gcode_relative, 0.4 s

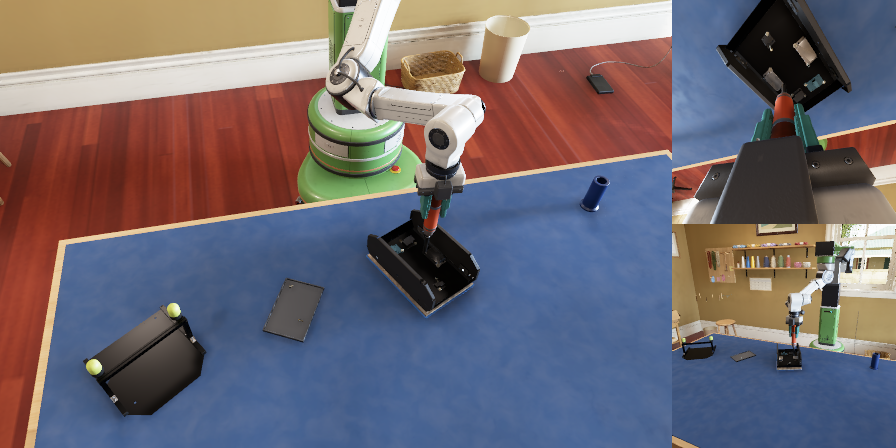R 906 -56 931, 1 0 -100, -10 -100 0, 30. Base. Camera 1664 -425 1819, -65 13 -75, 19 98 0

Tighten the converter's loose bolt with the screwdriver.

G91 G1 X0.0 Y0.0 Z0.0 A0.0 B0.0 C0.0 S0.0
